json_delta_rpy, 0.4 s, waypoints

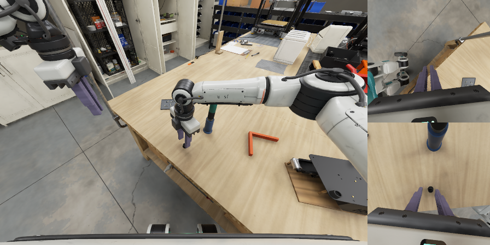R 457 -2 39, 1 0 -100, -83 -56 0, 42. L 454 288 232, -1 0 -100, 98 18 -1, 10. Base. Head 0 48. Camera 149 0 507, 67 0 -74, 0 -100 0

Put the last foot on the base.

{"right": {"position": {"x": -6.0, "y": -4.0, "z": -24.7}, "rotation": {"roll": 0.0, "pitch": 0.0, "yaw": -0.4}}, "left": {"position": {"x": 0.0, "y": -0.1, "z": 0.0}, "grip": 0.08}, "base": {"forward": 0.0, "left": 0.1, "turn_left": 0.0}}
